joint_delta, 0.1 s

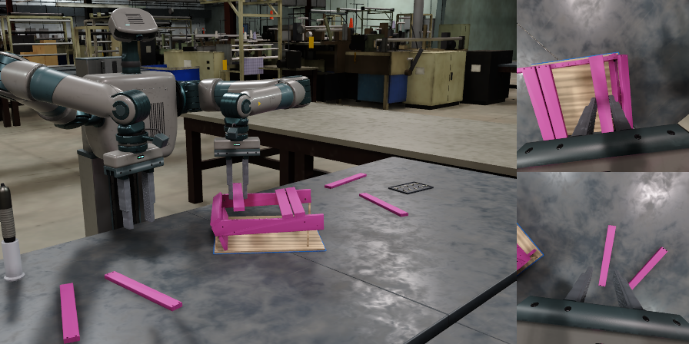R joints 116 42 -125 80 -67 78 23, 685 -356 175, -1 2 -100, 13 -99 -3, 48. L joints 95 20 -93 101 94 -88 42, 578 27 133, 1 0 -100, -62 -78 0, 29. Torso joints 609. Base. Camera 1748 -940 582, -72 65 -24, 67 74 -1

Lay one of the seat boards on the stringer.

R494503496494490494495500 L489499495500489507491471
